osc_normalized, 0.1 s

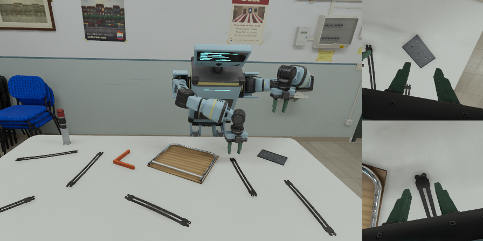R 529 54 58, 0 1 -100, -7 100 1, 44. L 442 301 276, 0 0 -100, 0 100 0, 44. Base. Camera 1527 -271 654, -92 3 -38, 2 100 2

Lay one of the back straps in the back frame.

[0.037, 0.006, -0.039, 0.000, 0.000, 0.000, 0.20, 0.000, 0.000, 0.000, 0.000, 0.000, 0.000, 0.20, 0.000, 0.000, 0.000]
